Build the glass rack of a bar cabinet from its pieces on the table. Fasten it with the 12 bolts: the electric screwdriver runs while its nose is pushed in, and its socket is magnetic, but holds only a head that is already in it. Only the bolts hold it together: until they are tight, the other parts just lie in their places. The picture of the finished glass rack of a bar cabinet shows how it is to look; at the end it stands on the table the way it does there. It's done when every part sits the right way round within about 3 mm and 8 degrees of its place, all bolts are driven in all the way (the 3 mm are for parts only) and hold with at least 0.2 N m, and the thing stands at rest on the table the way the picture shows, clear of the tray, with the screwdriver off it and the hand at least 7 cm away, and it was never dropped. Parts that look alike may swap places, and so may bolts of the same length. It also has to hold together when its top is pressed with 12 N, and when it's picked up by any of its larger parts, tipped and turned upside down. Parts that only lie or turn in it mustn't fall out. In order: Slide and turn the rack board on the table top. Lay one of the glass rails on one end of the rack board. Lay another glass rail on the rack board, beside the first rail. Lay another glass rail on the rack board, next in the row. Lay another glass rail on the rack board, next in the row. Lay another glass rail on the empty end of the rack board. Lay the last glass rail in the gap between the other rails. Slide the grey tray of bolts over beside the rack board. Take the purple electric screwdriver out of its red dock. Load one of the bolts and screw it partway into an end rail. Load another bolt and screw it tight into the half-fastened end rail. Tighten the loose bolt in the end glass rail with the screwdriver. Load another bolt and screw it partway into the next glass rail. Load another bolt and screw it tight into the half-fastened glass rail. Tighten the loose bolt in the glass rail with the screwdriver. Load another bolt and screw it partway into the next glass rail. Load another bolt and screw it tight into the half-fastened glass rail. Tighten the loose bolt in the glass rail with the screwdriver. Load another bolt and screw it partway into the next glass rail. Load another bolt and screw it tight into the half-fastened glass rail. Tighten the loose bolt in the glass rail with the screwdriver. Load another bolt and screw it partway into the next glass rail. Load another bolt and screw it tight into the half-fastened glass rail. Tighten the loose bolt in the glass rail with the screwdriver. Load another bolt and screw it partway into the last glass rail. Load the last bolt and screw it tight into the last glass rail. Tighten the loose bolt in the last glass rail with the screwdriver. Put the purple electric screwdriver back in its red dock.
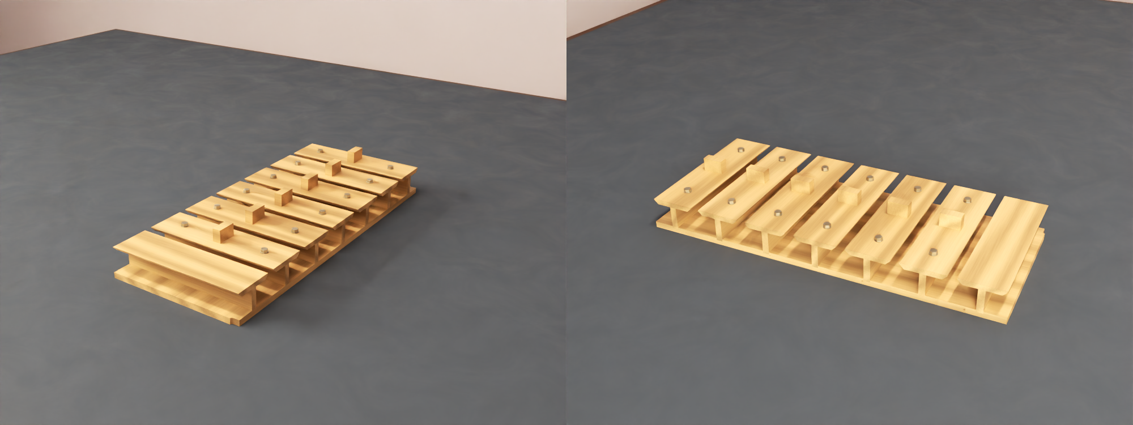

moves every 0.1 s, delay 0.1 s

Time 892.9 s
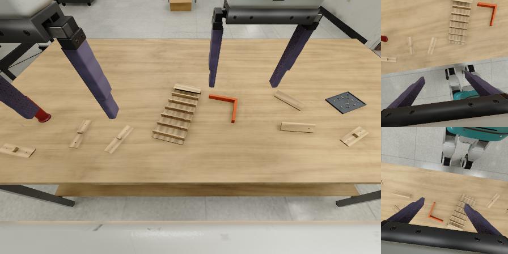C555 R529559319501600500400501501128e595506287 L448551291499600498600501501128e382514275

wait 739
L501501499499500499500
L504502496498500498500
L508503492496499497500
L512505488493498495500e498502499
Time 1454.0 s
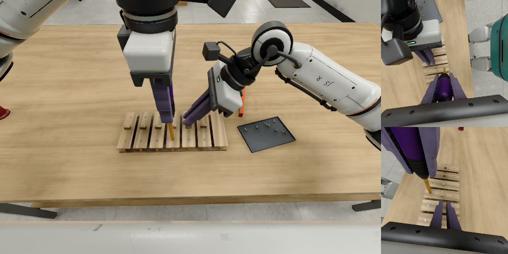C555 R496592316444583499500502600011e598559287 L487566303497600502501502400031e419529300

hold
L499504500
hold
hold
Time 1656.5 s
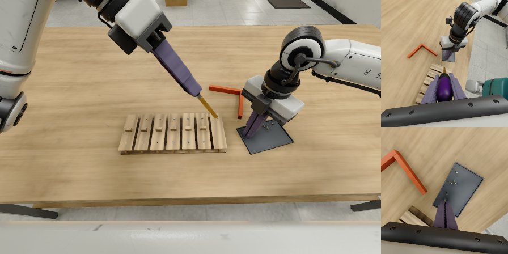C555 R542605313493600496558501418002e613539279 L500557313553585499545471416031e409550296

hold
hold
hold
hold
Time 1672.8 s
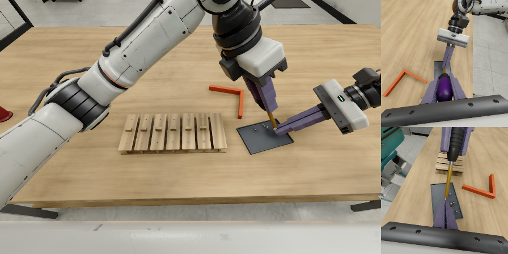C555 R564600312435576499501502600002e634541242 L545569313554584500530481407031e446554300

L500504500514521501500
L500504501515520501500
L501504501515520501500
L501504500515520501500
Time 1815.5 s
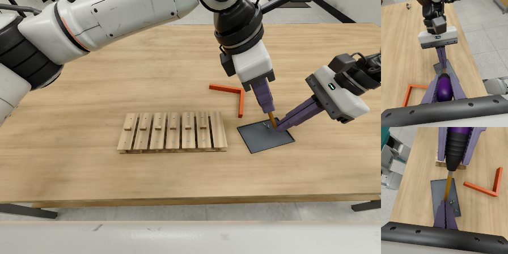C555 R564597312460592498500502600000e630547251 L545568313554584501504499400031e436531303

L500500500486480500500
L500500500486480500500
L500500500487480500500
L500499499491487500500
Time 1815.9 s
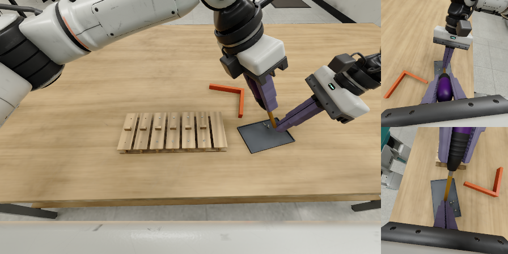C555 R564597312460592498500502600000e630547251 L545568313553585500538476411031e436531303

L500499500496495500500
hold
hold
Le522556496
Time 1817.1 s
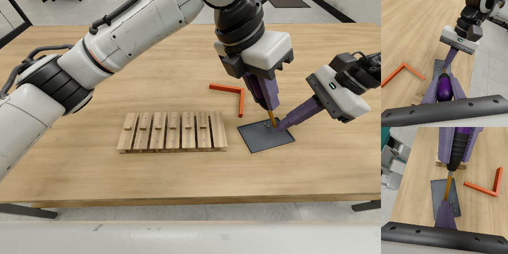C555 R564596312460592498500502600000e631546251 L545568313553585500546471416031e441545302

L500500500
hold
hold
hold
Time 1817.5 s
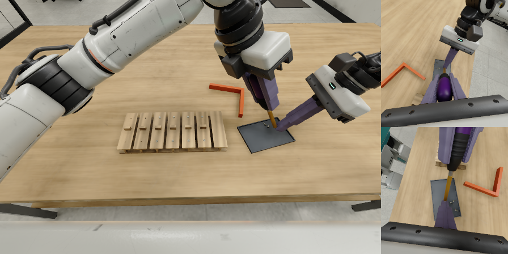C555 R564596312460592498500502600000e631546251 L545568314553585499545471416031e441545302

hold
hold
R499500500500500501514
R500500500500500500511
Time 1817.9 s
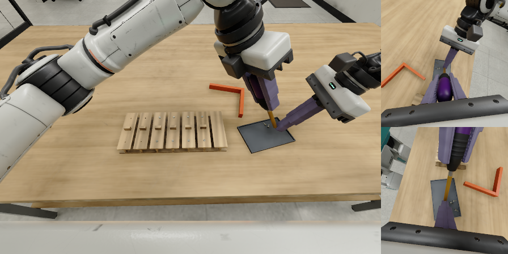C555 R564596312460592498500502600000e631546251 L545568313553585499545471416031e441545302

R500500500500500500500
hold
hold
L500499500
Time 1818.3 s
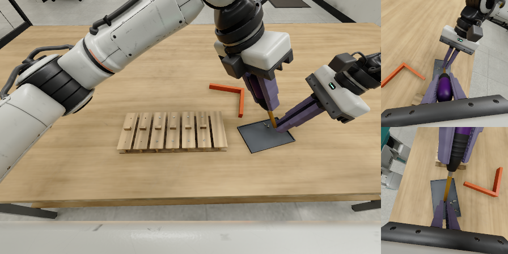C555 R564596312460592498500502600011e631546251 L545568313553585499545471416031e442545302

L499498500
L497495500
L494491500
R499499499 L488485499501500500500
R497496499 L480481498501501502500
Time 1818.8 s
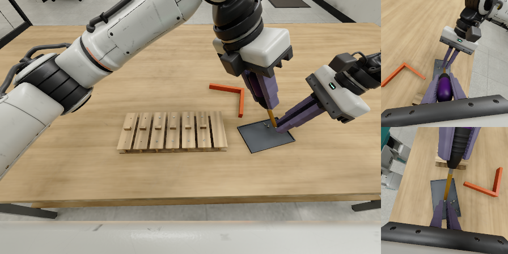C555 R564596312460592498500502600011e631546251 L543566313553585499546471416031e440544302

R492488500 L470481497502504504500
R483483501500500501500 L461485496503506507500
R471483501 L454489494504508509500
R461487501500500502500 L450493493505509511500
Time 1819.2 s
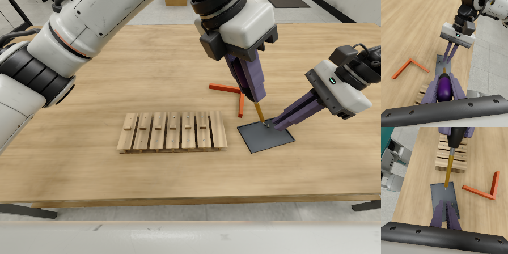C555 R558591312459591498500502600011e628547256 L529558312547588500542478412031e431538302

R454493502500500503500 L448495493505510512500
R451498502500500503500 L447496493504511512500
R449499502500500503500 L447496492503511512500
R449499502500500503500 L447496492503511513500
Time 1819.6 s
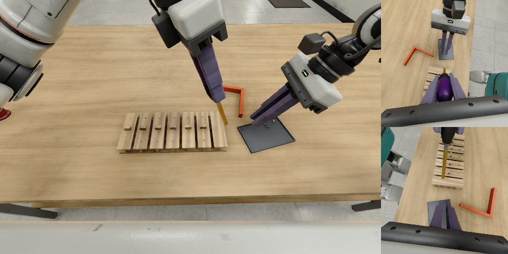C555 R541588313457590498500502600011e622550266 L509557309533594501532489406031e423535301

R450499502500500503500 L447497493503511513500
R450500502501500504500 L448497493502511513500
R449499502501500504500 L447498492501512513500
R449500502500501503500 L449499493501511512500
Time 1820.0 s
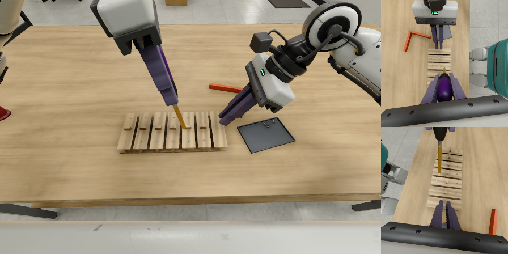C555 R519588314453588498500502600011e611554279 L486555306516599501518498402031e413532299

R449499502500501503500 L454502494501509510500
R450499502501500503500 L463506495500508508500
R450499502501500504500 L478511496500505506500
R451500502500500504500 L490514498500502503500
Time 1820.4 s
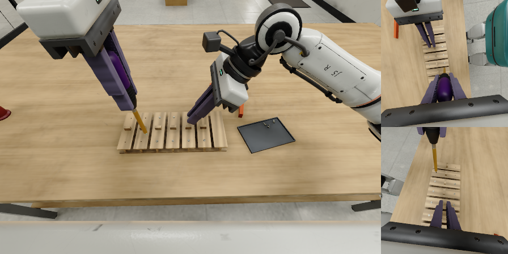C555 R494588315449586498500502600011e591556291 L465557303500600501502502400031e399525292

R456501502500500503500 L496512500500501501500
R463502501501500503500 L499508500
R476505501
R488507501
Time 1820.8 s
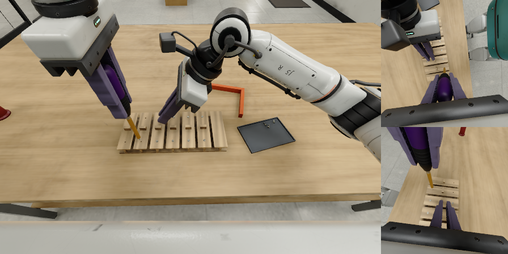C555 R476589316445584498499502600011e579557296 L464562303498600502501502400031e397528291

R496509500
R499509499
R500507500
R500504500
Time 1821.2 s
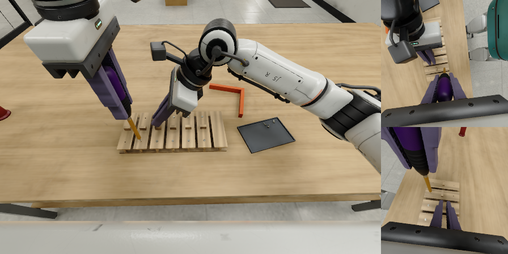C555 R473592316445584498500502600011e578559295 L464562303498600502501502400031e397528291

hold
hold
hold
hold
Re498507497
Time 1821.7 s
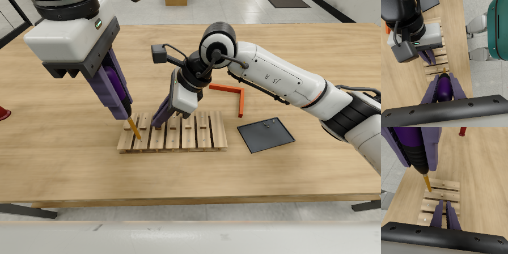C555 R473593316445583499500501600011e578559295 L464562303498600502501502400031e397528291

hold
R500502500
hold
hold
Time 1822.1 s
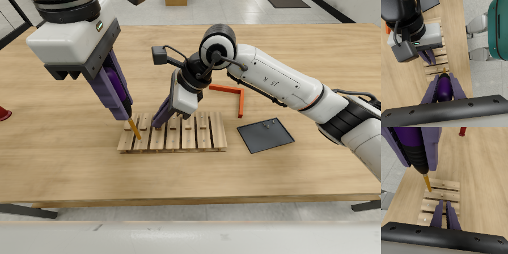C555 R473593316445583499500501600011e578562294 L464563303498600502501502400031e397528291

hold
hold
hold
hold
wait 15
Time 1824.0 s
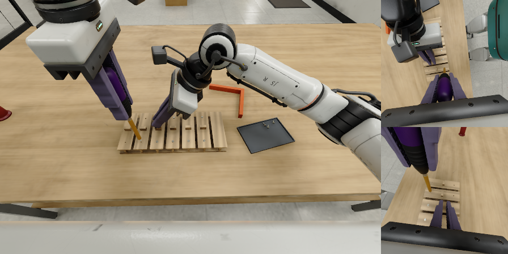C555 R473593316445583499500501600011e578562294 L464563303498600502501502400031e397528291

hold
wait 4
L500500500
L500501500
L500502500
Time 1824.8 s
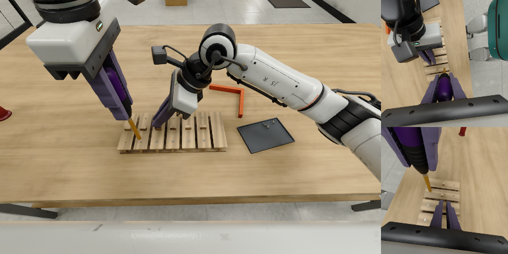C555 R473593316445583499500501600011e578562294 L464563303498600502501502400031e397528291

L500502500
L500503500
L500503500
L499502499
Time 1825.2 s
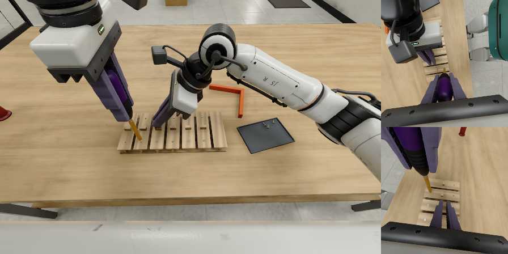C555 R473593316445583499500501600011e578562295 L464564303498600502501502400031e397529291

L499502500
L500502500
hold
hold
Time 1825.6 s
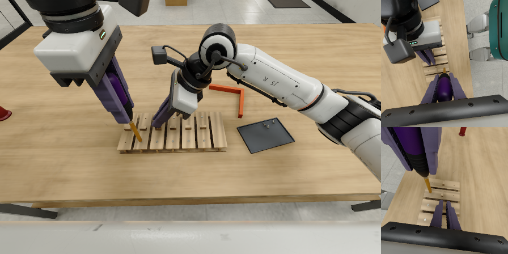C555 R473593316445583499500501600011e578562294 L464565303498600502501502400031e397530291

hold
hold
Le502505502
hold
hold
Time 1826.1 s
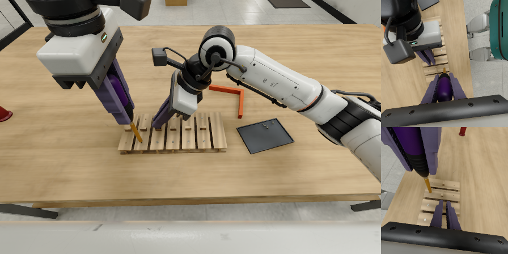C555 R473595316445583499500501600011e578562294 L464567303498600502501502400031e397533291

hold
hold
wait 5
L500500500
L500502500
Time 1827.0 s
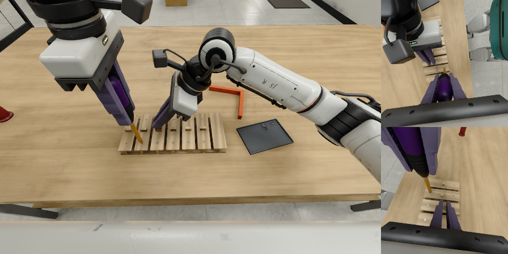C555 R473595316445583499500501600011e578562294 L464567303498600502501502400031e397532291

L500503500
L500503500
L500503500
L500504500
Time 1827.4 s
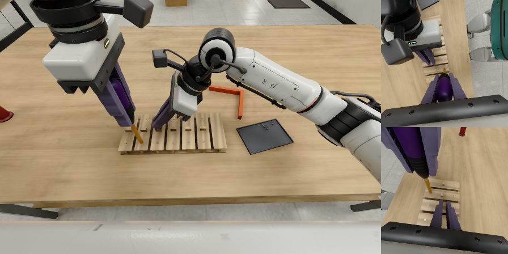C555 R473595316445583499500501600011e578562294 L464568303498600502501502400031e397533291

L500505500
hold
hold
hold
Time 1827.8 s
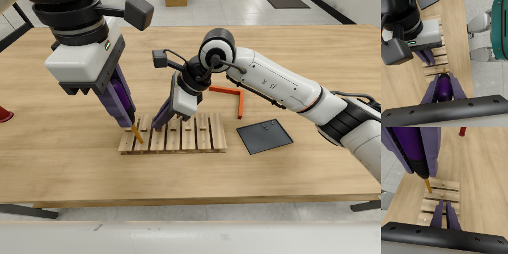C555 R473595316445583499500501600011e578562294 L464569303498600502501502400031e397533291

hold
hold
hold
hold
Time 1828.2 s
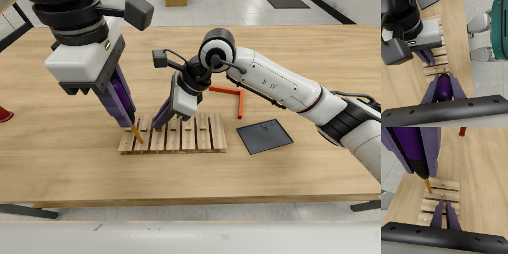C555 R473595316445583499500501600011e578562294 L464569303498600502501502400031e397533291

hold
hold
L500503500
hold
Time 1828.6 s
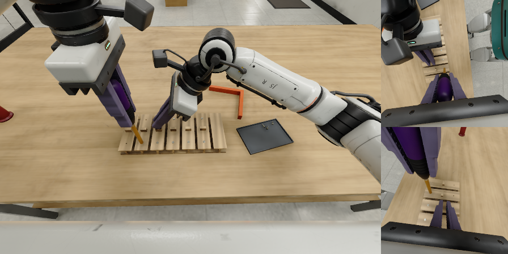C555 R473595316445583499500501600011e578562294 L464569303498600502501502400031e397533291

hold
hold
L500502500
L500500500
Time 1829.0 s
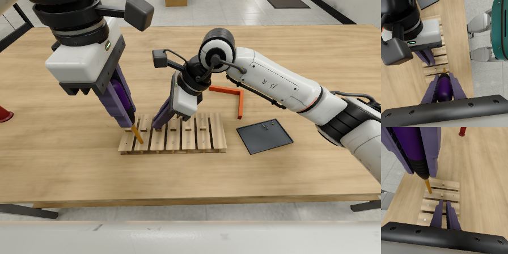C555 R473595316445583499500501600011e578562294 L464569303498600502501502400031e397534291

L500499500
hold
L500500500
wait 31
L500499500
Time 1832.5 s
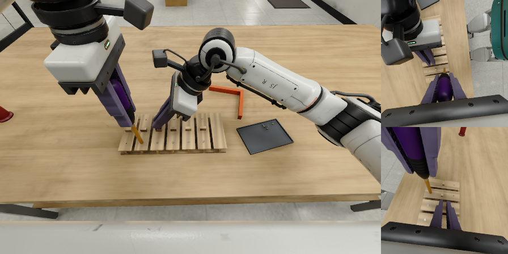C555 R473595316445583499500501600011e578562294 L464569303498600502501502400031e397533291

L500497500e499495499
L500495500
L500492500e498489499
L500492500e498486498
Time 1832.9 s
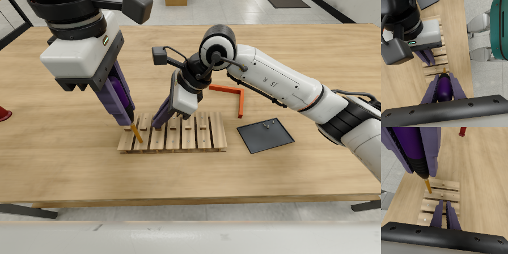C555 R473594316445583499500502600011e578561294 L464566303498600502501502400031e397529291

R501500500 L500496500
R502498500 L500498500e498494498
R505493500500498499500 L500497500
R513490500502494498500 L500496500
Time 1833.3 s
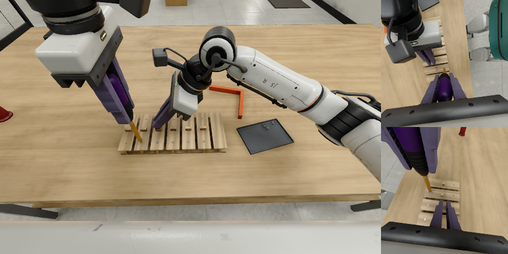C555 R474594316445583498500502600011e578562294 L464566303498600502501502400031e396527290

R524491501504489496500 L500493500e499492499
R536495501505483495500 L505489501499499498500e500486498
R547499501506478493500 L513486503499496496500e502482498
R553503502507476492500 L524487505498492492500e505481500
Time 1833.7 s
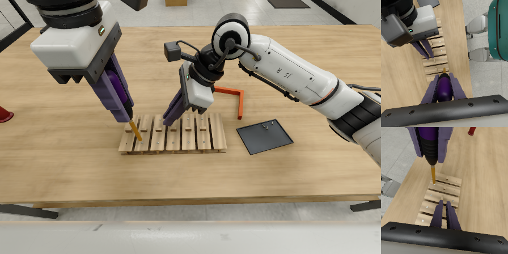C555 R484591316450586495484497599011e583558294 L465563303499600501501501400031e396524290

R555502502507475492500 L536488507497489488500e507483502
R555503501507474492500 L545492509496486485500
R555504502508474491500 L550495511495484483500
R555503503508475491500 L554496512495483481500
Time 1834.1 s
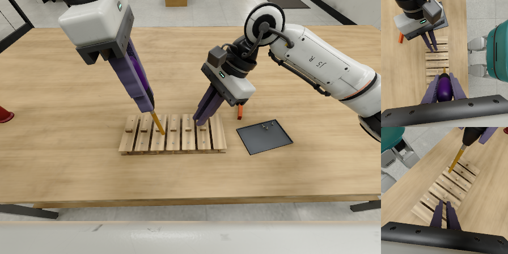C555 R508593317463592488448490585011e594554290 L479559306515599498517495402031e399519291

R556503503507475491500 L556497512495482481500
R557503503507474491500 L552498511495483482500
R557503504508474491500e524486485 L545498510496486484500
R556502505508474491500 L534497508497489488500
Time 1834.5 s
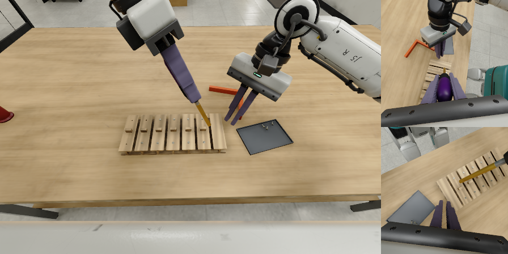C555 R533594319480597488419490558011e605550285 L502558311542591497538480410031e405524295

R555502506508475491500e524487482 L522497506498493492500
R552503505507477492500 L512498503499496495500
R546502504506479493500
R536501502504483494500
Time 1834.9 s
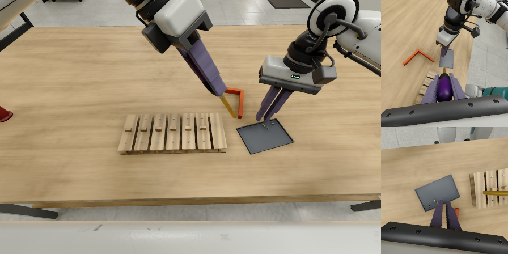C555 R559594322496600496402497519011e617543274 L514556314554584499545471416031e408527296

R524501502503489496500
R512500502502495498500
R504500501501498499500
L500499500
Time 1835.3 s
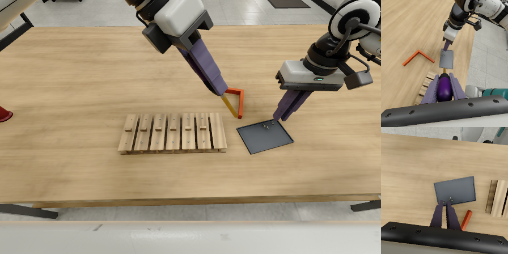C555 R568595323501600500400501505011e620543271 L513556314554584500545471416031e408527296

hold
hold
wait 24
R500504500
R501508501500499500500
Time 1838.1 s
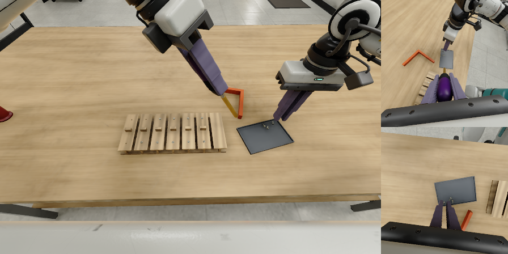C555 R568595323501600501400501504011e620543271 L514556314554584500545471416031e408527296

R502514502500498500500
R502517502500498500500
R500516501
R500513501500499500500
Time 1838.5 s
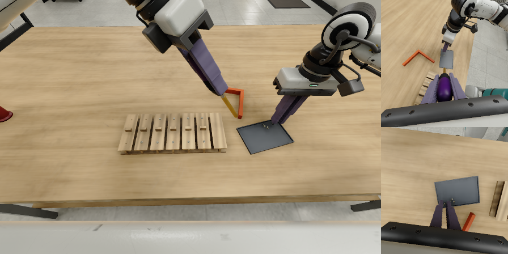C555 R568601324501600500400501502011e620545270 L513556314554584500545471416031e408527296

R500509500
R500505500
R500502500
R500501500500500500497
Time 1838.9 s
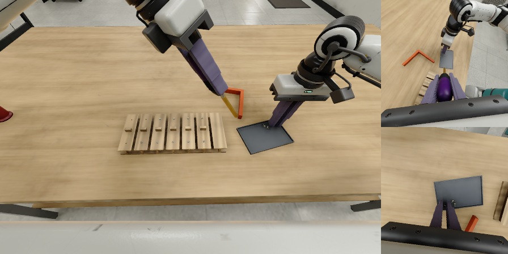C555 R568604324501600500400501501011e620546270 L513556314554584500545471416031e408527296

hold
hold
hold
hold
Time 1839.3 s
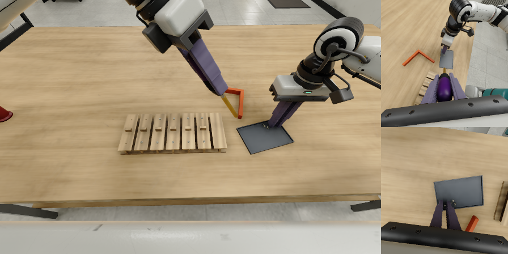C555 R568605324501600500400501501007e620546270 L514556314554584500545471416031e408527296

R500500500500500500497
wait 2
R500499500500500500506
hold
R500500500
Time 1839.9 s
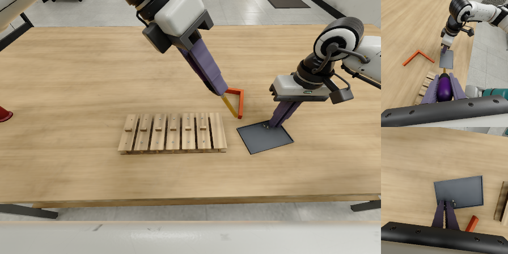C555 R568605324501600500400501501006e620546270 L514556314554584500545471416031e408527296

hold
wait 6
Re498508500
hold
hold
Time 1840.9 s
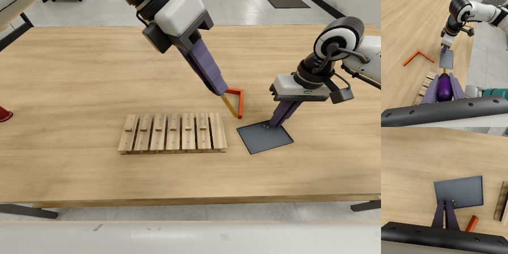C555 R568605324501600500400501501006e620548270 L514556314554584500545471416031e408527296

hold
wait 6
R500499500
R500499499
R500498496
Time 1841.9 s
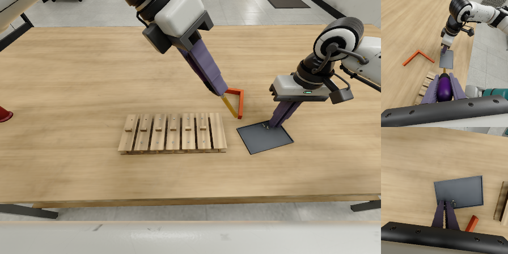C555 R568605324501600500400501501006e620548270 L513556314554584500545471416031e408527296

R500499493
R500500492
R500501492
R500501495
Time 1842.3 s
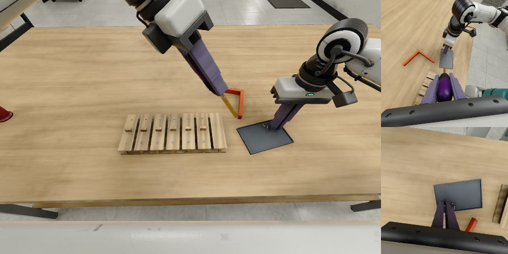C555 R568604321501600501400501501006e621548269 L513556314554584500545471416031e408527296

R500501498500500500514
R500501499500500500505
hold
R500500500
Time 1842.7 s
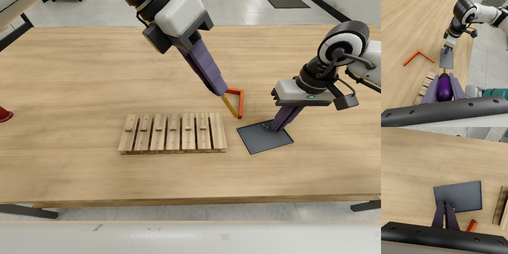C555 R568605320501600501400501501012e621548268 L513556314554584500545471416031e408527296

hold
R500500500500500500496
hold
R500498500
